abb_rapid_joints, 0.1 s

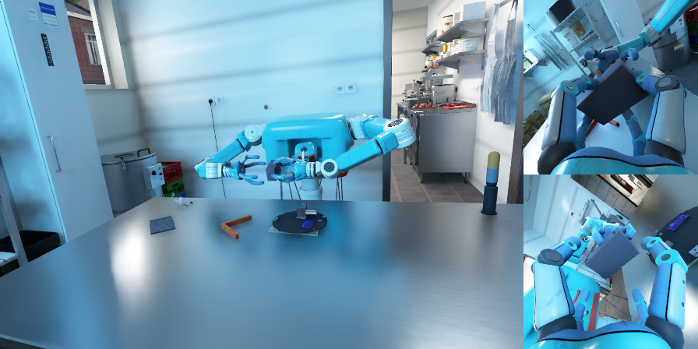R joints 34 56 -28 109 -36 49 -61, 430 -134 189, 0 100 0, -23 0 -97, 105, tips 0 -59 123, 59 0 123, 0 59 123, -59 0 123. L joints 87 48 -94 107 -125 -26 -48, 431 -55 188, 0 -100 0, -97 0 23, 80, tips 0 47 123, 30 0 122, 0 -46 123, -30 0 122. Torso joints 328. Base. Camera 1599 291 483, -91 -32 -24, -31 95 -9
T_ROB_R: MoveAbsJ [33.7,56.0,-27.6,108.7,-36.4,49.3,-60.8], vmax, fine, tool0;
T_ROB_R: g_MoveTo 105.0;
T_ROB_R: Set_thumb [0.0,-59.3,123.3];
T_ROB_R: Set_index [59.0,0.0,123.5];
T_ROB_R: Set_middle [0.0,59.2,123.1];
T_ROB_R: Set_ring [-59.0,0.0,123.4];
T_ROB_L: MoveAbsJ [86.9,47.8,-94.3,106.5,-125.4,-25.6,-48.4], vmax, fine, tool0;
T_ROB_L: g_MoveTo 79.6;
T_ROB_L: Set_thumb [0.0,46.9,122.7];
T_ROB_L: Set_index [30.0,0.0,122.4];
T_ROB_L: Set_middle [0.0,-46.1,122.9];
T_ROB_L: Set_ring [-29.9,0.0,122.3];
Set_torso [328.4];
Set_base [0.0,0.0,0.0];

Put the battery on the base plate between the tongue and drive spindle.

T_ROB_R: MoveAbsJ [34.7,55.2,-28.8,109.1,-37.5,47.8,-60.0], vmax, fine, tool0;
T_ROB_R: g_MoveTo 105.3;
T_ROB_R: Set_index [59.1,0.0,123.4];
T_ROB_R: Set_middle [0.0,59.5,123.0];
T_ROB_R: Set_ring [-59.4,0.0,123.4];
T_ROB_L: MoveAbsJ [86.9,47.8,-94.1,106.6,-125.2,-25.4,-48.5], vmax, fine, tool0;
T_ROB_L: g_MoveTo 64.8;
T_ROB_L: Set_thumb [0.0,8.9,110.3];
T_ROB_L: Set_index [-14.0,-1.0,92.9];
T_ROB_L: Set_middle [0.0,4.9,100.5];
T_ROB_L: Set_ring [14.1,-1.0,94.3];
Set_base [0.1,0.0,0.0];
